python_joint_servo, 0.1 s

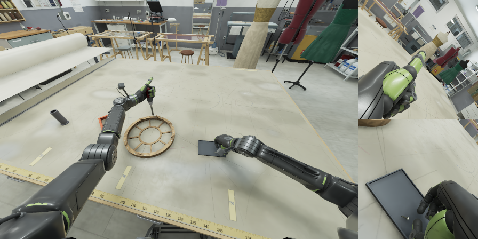R joints 32 57 -54 117 33 -58 43, 447 -214 785, 2 1 -100, 96 28 2, 1, tips 17 35 106, 18 59 107, 6 43 74, -10 40 66, -21 39 60. L joints 53 10 -3 40 96 -53 1, 717 117 989, 9 -100 -4, -100 -9 -5, 0, tips 65 -95 79, 23 -33 64, 5 -30 63, -11 -29 64, -29 -45 75. Torso joints 394. Base. Head 0 45. Camera 105 -1 1365, 70 0 -71, 0 -100 0
right.servo_j([0.553, 0.994, -0.950, 2.045, 0.574, -1.007, 0.742])
right.gripper.move(0.001)
right.move_thumb(0.017, 0.035, 0.106)
right.move_index(0.018, 0.059, 0.107)
right.move_middle(0.006, 0.043, 0.074)
right.move_ring(-0.010, 0.040, 0.066)
right.move_little(-0.021, 0.039, 0.060)
left.servo_j([0.927, 0.173, -0.061, 0.702, 1.682, -0.928, 0.011])
left.gripper.move(0.000)
left.move_thumb(0.065, -0.095, 0.079)
left.move_index(0.023, -0.033, 0.064)
left.move_middle(0.005, -0.030, 0.063)
left.move_ring(-0.011, -0.029, 0.064)
left.move_little(-0.029, -0.045, 0.075)
torso.move(0.394)
base.move(0.000, 0.000, 0.000)
head.move(0.001, 0.787)

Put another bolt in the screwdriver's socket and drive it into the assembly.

right.gripper.move(0.002)
right.move_thumb(0.017, 0.034, 0.106)
right.move_index(0.018, 0.059, 0.108)
left.servo_j([0.936, 0.172, -0.061, 0.684, 1.681, -0.930, -0.002])
left.move_thumb(0.064, -0.096, 0.079)
left.move_index(0.022, -0.036, 0.061)
left.move_middle(0.005, -0.034, 0.057)
left.move_ring(-0.012, -0.033, 0.058)
left.move_little(-0.029, -0.045, 0.074)
